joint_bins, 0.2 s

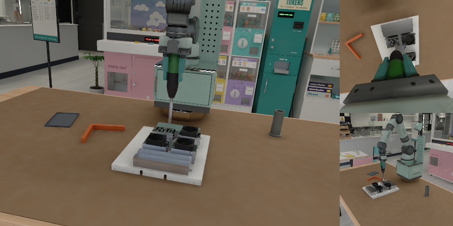R joints 5 18 12 127 -6 35 12, 360 2 249, 0 0 -100, 2 100 0, 37. Camera 1210 152 428, -93 -17 -33, -20 98 7

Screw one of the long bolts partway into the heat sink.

128 130 128 129 127 125 129 73
